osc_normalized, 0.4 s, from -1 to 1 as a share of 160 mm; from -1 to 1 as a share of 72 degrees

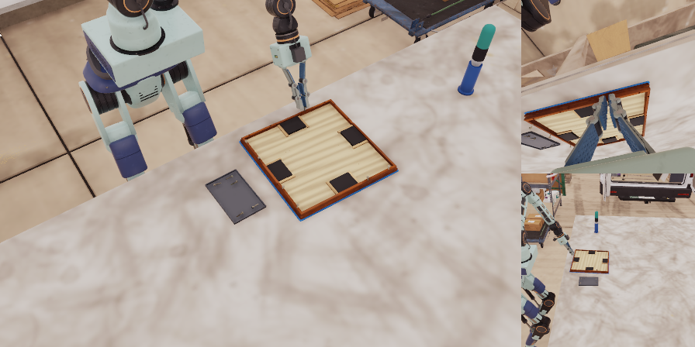R 334 340 42, 46 -3 -89, 6 100 -1, 6. Base. Camera 1208 -375 1099, -53 34 -78, 56 83 -1

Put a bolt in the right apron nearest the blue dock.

[0.003, 0.004, -0.028, 0.000, 0.000, 0.000, 1.00, 0.000, 0.000, 0.000]
